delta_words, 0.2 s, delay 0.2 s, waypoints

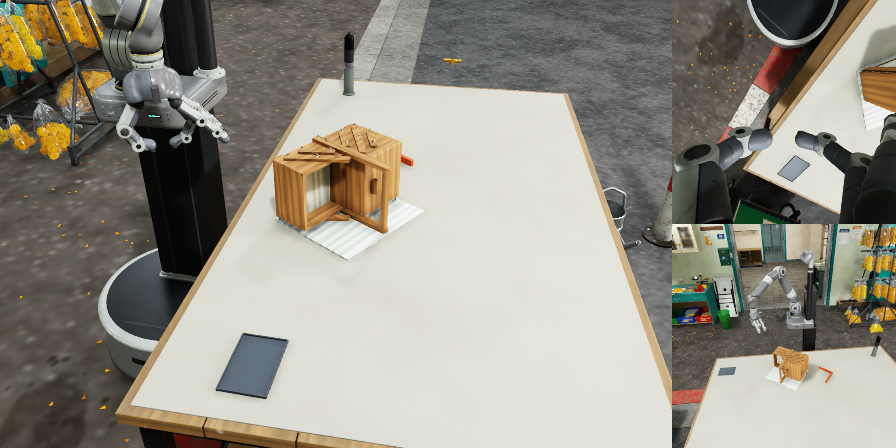R -362 560 1145, 1 100 0, 93 0 36, 27, tips 0 -26 158, 30 125 157, 0 24 160, -30 125 157. Base. Camera 855, 0 55 84, 100 0 0

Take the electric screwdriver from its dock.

R right 4 tipaway 0 open 1t500500500i500501499m500500499 B417501483
